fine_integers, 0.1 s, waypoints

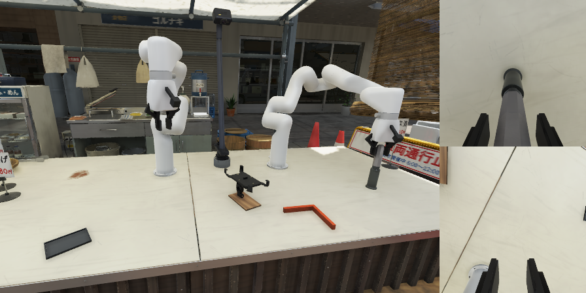R 400 -300 339, 0 0 -100, 50 -87 0, 30. L 392 669 190, 1 0 -100, -26 -97 0, 50. Camera 1206 -245 491, -94 18 -29, 18 98 2
39979,-30032,33896,30336,8094,65,3000,39155,66935,18973,-31130,4079,-208,5012

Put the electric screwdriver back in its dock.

40012,-29942,33843,30403,8080,-18,3000,39156,66937,20343,-31132,4077,-209,5010
